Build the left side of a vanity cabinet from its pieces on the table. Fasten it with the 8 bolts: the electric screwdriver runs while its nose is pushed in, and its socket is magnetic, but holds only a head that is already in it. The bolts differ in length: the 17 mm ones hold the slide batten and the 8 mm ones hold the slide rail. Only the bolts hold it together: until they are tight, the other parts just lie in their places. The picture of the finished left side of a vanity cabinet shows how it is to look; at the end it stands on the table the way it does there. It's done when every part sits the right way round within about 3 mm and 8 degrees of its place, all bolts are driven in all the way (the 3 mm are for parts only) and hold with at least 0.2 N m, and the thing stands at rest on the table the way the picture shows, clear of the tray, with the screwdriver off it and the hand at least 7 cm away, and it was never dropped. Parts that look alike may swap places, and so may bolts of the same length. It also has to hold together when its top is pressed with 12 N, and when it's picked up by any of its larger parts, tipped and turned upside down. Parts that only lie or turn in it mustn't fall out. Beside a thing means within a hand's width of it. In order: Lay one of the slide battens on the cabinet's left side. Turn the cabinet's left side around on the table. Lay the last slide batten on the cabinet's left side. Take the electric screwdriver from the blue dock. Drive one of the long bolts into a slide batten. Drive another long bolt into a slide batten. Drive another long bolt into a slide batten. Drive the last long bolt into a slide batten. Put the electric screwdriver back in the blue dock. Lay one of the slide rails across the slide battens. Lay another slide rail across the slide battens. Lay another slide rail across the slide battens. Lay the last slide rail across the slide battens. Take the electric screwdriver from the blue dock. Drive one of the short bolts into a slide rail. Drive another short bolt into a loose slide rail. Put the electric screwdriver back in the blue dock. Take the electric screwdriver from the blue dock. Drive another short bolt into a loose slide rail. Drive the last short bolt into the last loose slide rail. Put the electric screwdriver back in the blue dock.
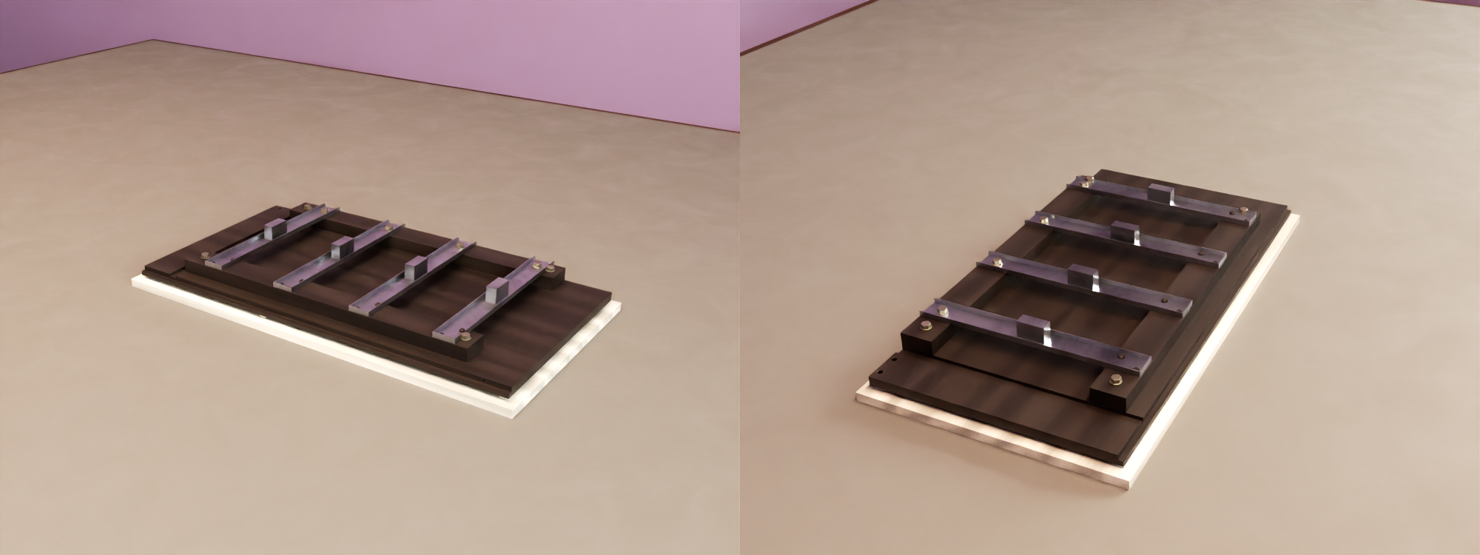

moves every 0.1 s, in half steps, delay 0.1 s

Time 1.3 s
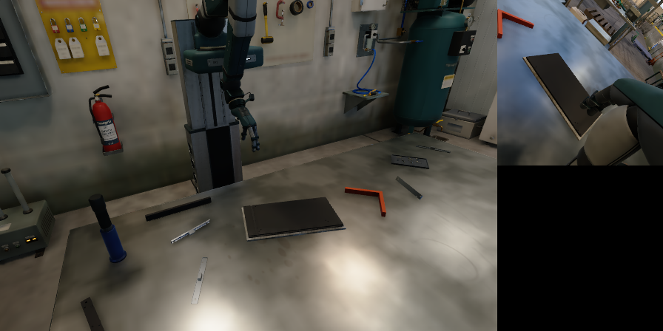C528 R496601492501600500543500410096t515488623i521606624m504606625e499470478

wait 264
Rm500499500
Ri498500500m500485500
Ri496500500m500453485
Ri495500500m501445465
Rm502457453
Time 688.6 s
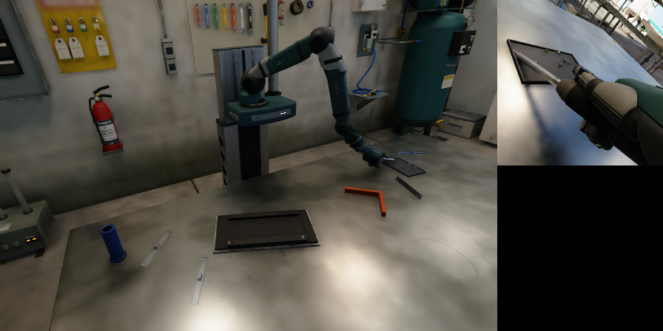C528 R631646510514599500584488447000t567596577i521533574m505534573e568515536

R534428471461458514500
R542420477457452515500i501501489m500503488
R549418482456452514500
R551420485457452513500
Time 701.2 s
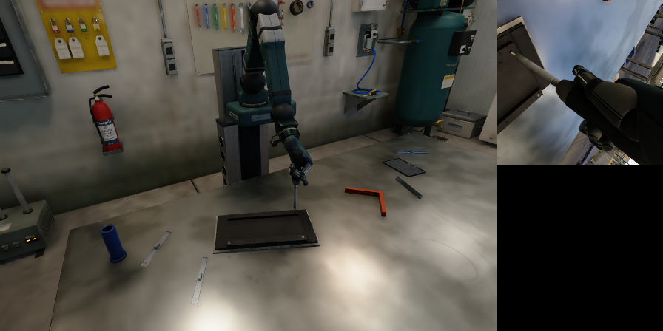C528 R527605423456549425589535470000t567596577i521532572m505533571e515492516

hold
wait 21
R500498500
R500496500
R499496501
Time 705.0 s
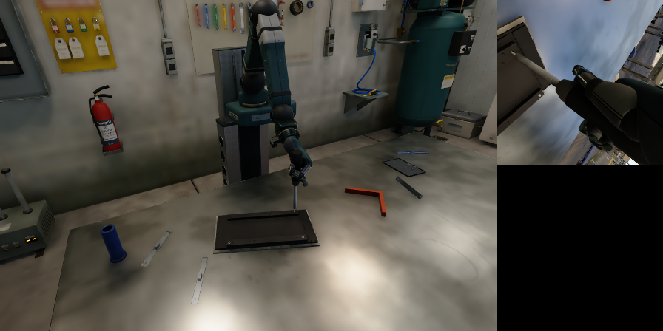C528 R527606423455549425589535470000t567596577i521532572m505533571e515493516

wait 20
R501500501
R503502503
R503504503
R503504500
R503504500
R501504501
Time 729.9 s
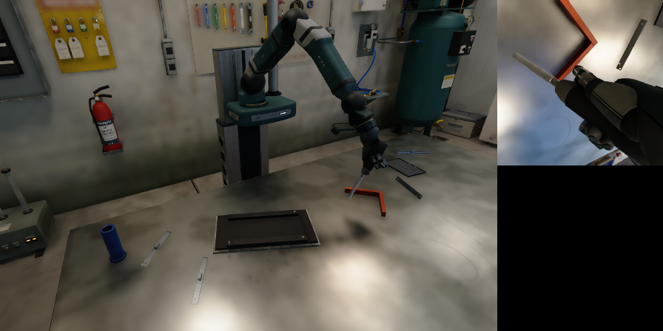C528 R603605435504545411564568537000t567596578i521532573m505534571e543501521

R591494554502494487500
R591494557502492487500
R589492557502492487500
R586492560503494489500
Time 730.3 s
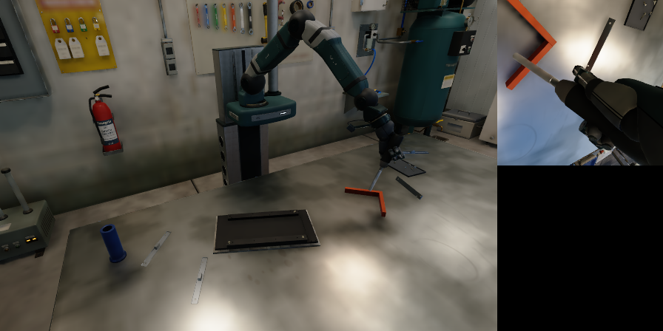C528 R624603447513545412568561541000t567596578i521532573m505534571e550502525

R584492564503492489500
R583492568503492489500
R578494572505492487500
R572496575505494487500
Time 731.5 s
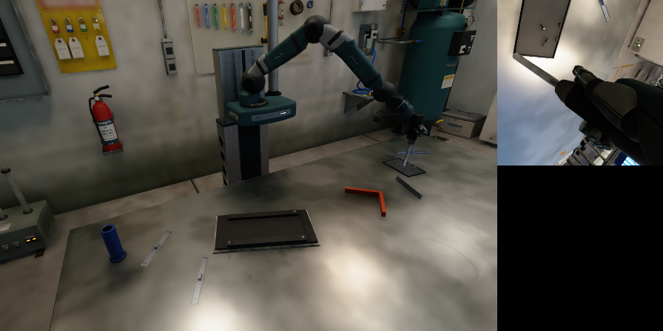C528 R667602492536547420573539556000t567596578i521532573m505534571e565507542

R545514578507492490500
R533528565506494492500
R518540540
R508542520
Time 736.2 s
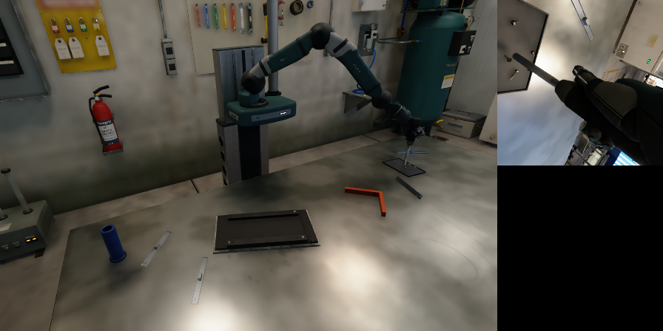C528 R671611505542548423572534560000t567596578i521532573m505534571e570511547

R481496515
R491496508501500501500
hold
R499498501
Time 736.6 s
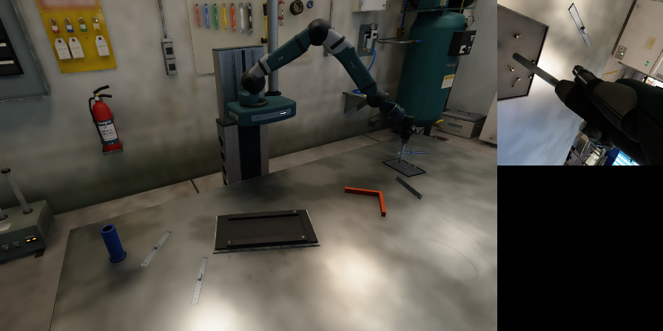C528 R669611507542548423572533561000t567596578i521532573m505534571e569509548

hold
hold
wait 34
R509500495
R520500487501502499500
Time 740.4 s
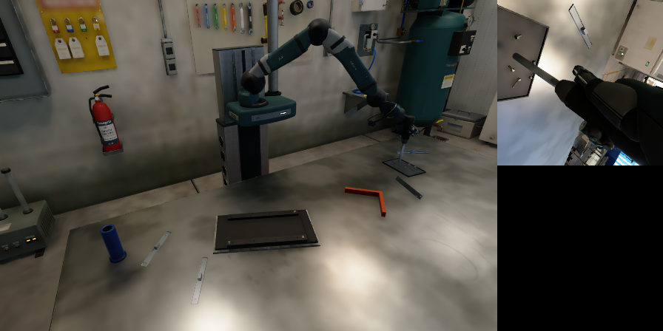C528 R669611506542548423572534560000t567596578i521532573m505534571e569510548

R520506484
R512510489
R503514497
R501512501
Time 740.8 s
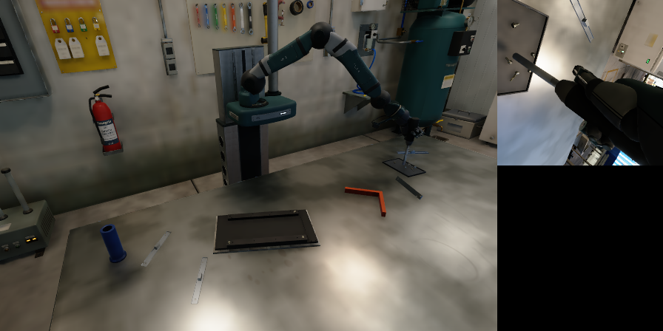C528 R672613504541548423573533560000t567596578i521532573m505534571e571514546

R500510503
R500506503
R500504503
R501502501
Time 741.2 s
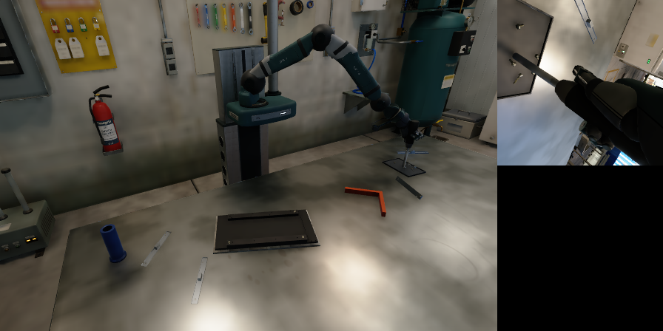C528 R672615504542548423573533560000t567596578i521532573m505534571e572515546

hold
hold
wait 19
R499494499500500500500
R499484496
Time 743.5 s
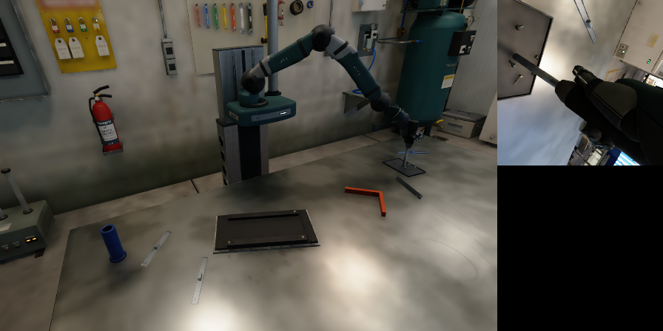C528 R672615504541548423573533560000t567596578i521532573m505534571e572515546

R500480489500502500500
R500490486
R502502487501502499500
R502506493
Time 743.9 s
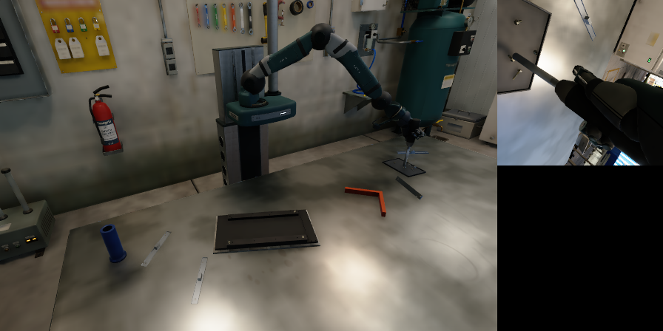C528 R673613502541548422574533559000t567596578i521532573m505534571e572514545

R500504494
R498504486500502500500
R499504476500504500500
R501500472500504500500
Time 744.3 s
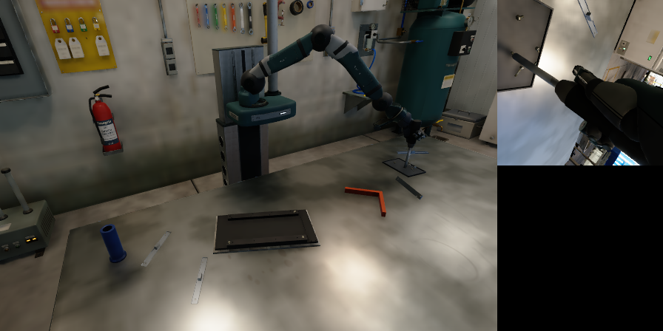C528 R672614499540548422575533558000t567596578i521532573m505534571e572515544

R501500475
R499500479500502500500
R499500484500502500500
R499502487
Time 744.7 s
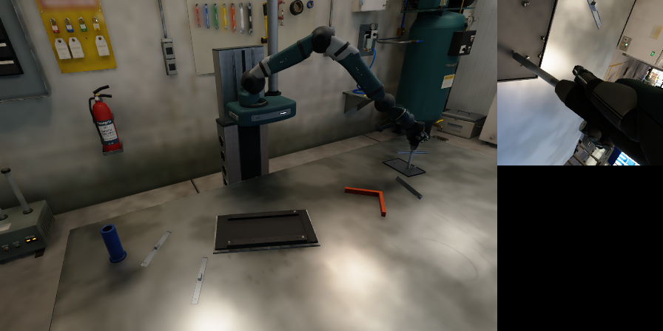C528 R673614495537549421576533556000t567596578i521532573m505534571e572517542

R499500493
R499498496
R497492497
R499482499
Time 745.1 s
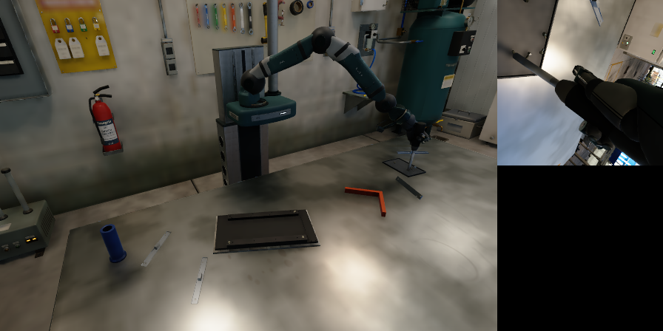C528 R672614494537549421576533556000t567596578i521532573m505534571e572516542

R494478508
R485486522500498500500
R482494530500496500500
R483500532
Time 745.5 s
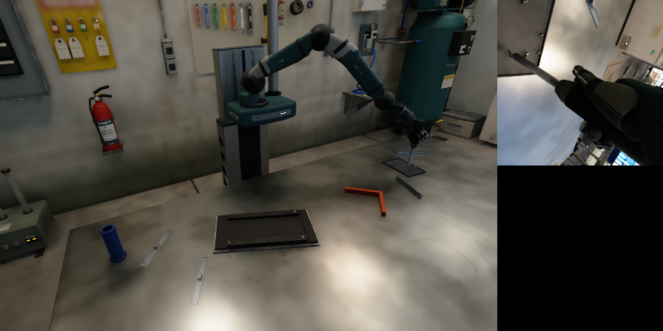C528 R670611497539548421575533557000t567596578i521532573m505534571e570513544

R489498524500498500500
hold
hold
hold
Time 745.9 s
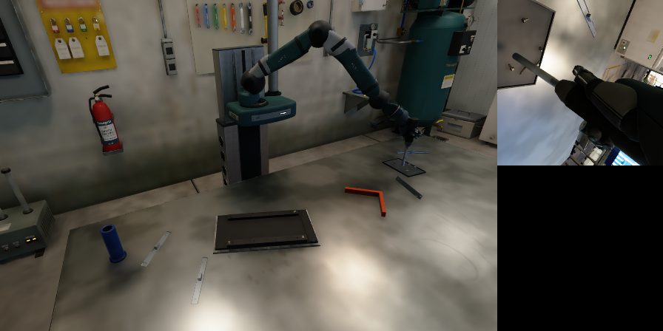C528 R669611500540548422575533558000t567596578i521532573m505534571e569511545

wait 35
R501498504501500501500
R511498512501498501500
R521498519500496500500
R523498522500496500500
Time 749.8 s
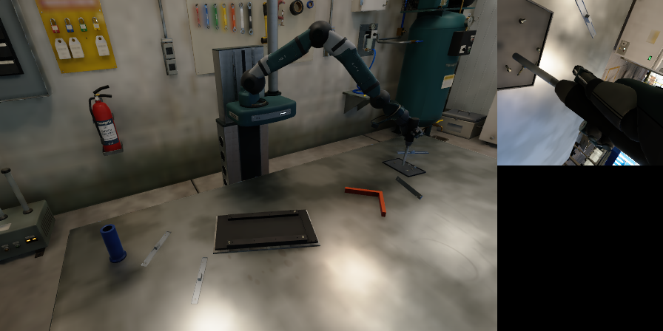C528 R671611502541548422574533559000t567596578i521532573m505534571e570512546

R518500519
R511498512501498499500
hold
hold
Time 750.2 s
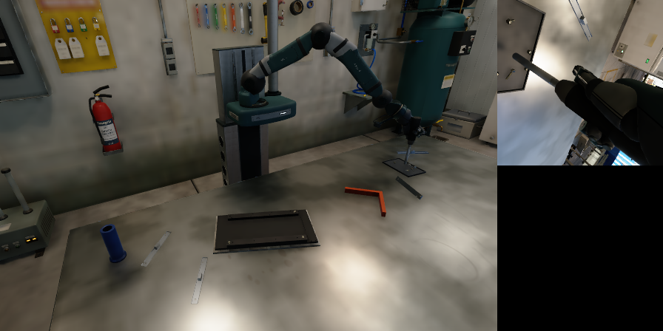C528 R674611504542548423573533560000t567596578i521532573m505534571e571513547

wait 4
R500498503501500501500
hold
hold
hold
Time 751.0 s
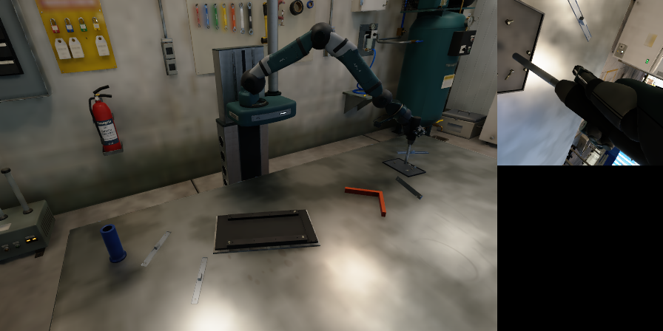C528 R674611504542548423573533560000t567596578i521532573m505534571e571513547

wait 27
R500500500
R508500488
R516500474500502500500
R520502468501504501500
R516504474
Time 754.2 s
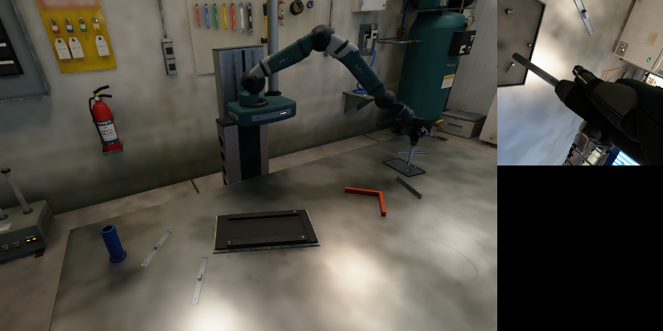C528 R677612499540548422574533559000t567596578i521532573m505534571e573516545

R510504485
R503506494
R501508499501500499500
R501506501
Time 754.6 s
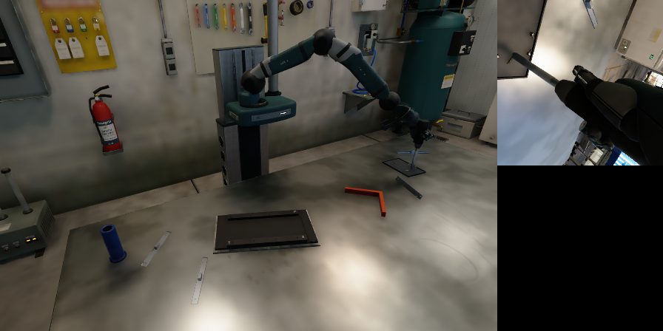C528 R678613497540548422574533558000t567596578i521532573m505534571e574519544

R500504508
R499500520500496500500
R498500527
R496502528501496501500
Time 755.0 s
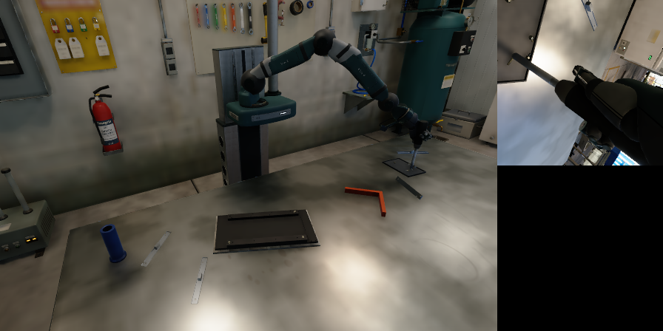C528 R678614500541548422574533559000t566596578i521532573m505534571e574518545

R496502528501496501500
R498502530500496500500
R496502531500496500500
R496502531500496500500
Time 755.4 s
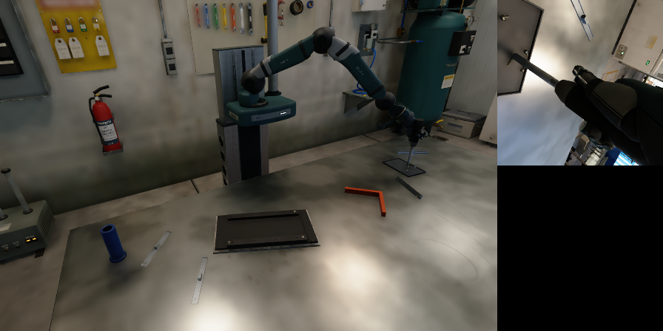C528 R677614507543548424571533562000t566596578i521532573m505534571e574517547

R495502530500496500500
R496502528500496500500
R496502523
R498502515500498500500
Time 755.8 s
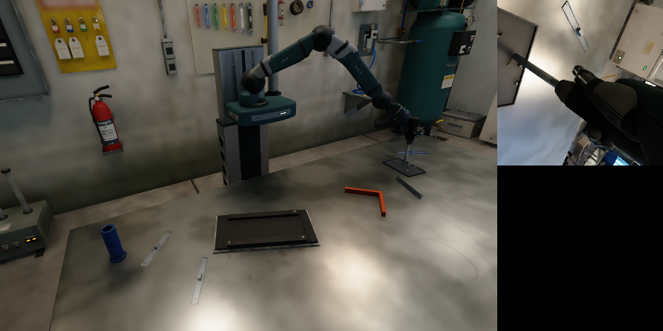C528 R677614512545548425570533563000t566596578i521532573m505534571e573515550

R498502510
R500502508
R500500506500500500500
R500498503
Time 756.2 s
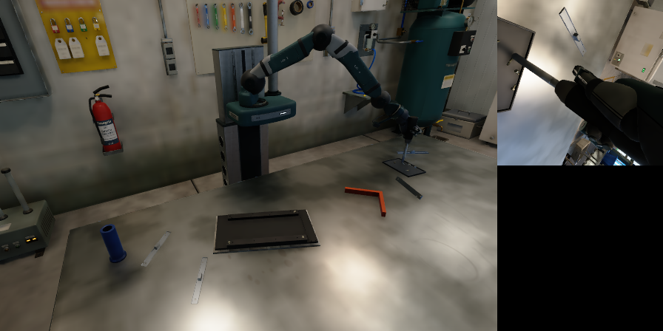C528 R677614514546548425569533564000t566596578i521532573m505534571e573515550

R500492500500500500500
R501484501
R493484510
R482490522500498500500
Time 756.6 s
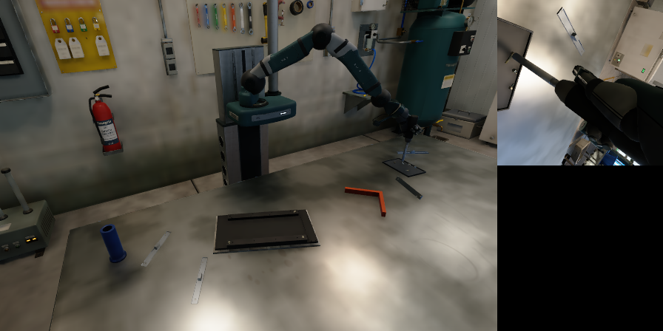C528 R676612514546548425569533564000t566596578i521532573m505534571e572513551

R479496528500496500500
R479498528
R487498518
hold
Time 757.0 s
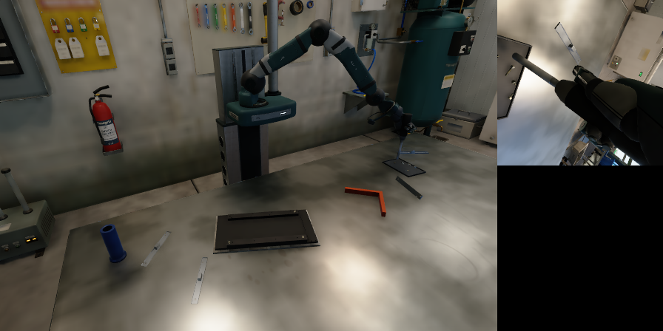C528 R672611519548548426568533566000t566596578i521532573m505534571e571510553

R500500503
hold
hold
R499498501500500500500
hold
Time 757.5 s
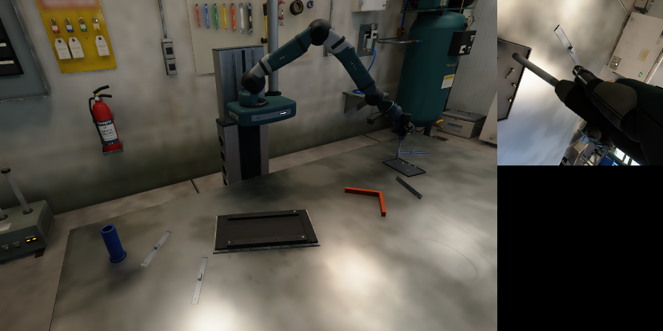C528 R672612520548548426568533566000t566596578i521532573m505534571e571510553

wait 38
R506498497
R520498487501502501500
R531500477
R532500476500502500500
